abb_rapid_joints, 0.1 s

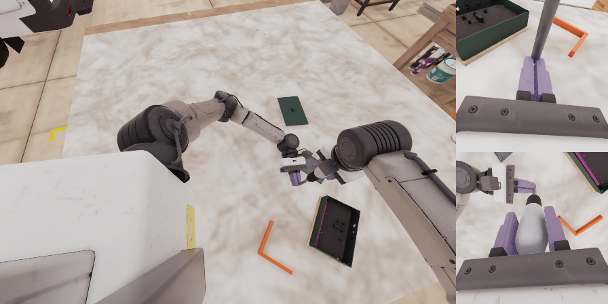R joints 102 -5 -99 87 91 -78 -105, 467 164 1047, 20 6 -98, 30 -95 1, 34. L joints 32 48 -58 87 144 -57 77, 465 174 834, -3 -99 -15, -100 3 0, 2. Torso joints 328. Base. Camera 167 60 1455, 5 42 -91, 99 -12 0
T_ROB_R: MoveAbsJ [102.4,-5.4,-98.8,86.8,90.9,-77.5,-105.0], vmax, fine, tool0;
T_ROB_R: g_MoveTo 34.3;
T_ROB_L: MoveAbsJ [32.3,47.7,-58.0,87.3,144.2,-56.7,76.9], vmax, fine, tool0;
T_ROB_L: g_MoveTo 1.9;
Set_torso [328.2];
Set_base [0.0,0.0,0.0];

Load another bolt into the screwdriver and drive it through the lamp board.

T_ROB_R: MoveAbsJ [102.4,-5.5,-98.9,86.8,90.8,-77.5,-104.7], vmax, fine, tool0;
T_ROB_R: g_MoveTo 13.5;
T_ROB_L: MoveAbsJ [32.3,47.8,-57.9,87.3,144.4,-56.7,76.9], vmax, fine, tool0;
T_ROB_L: g_MoveTo 8.9;
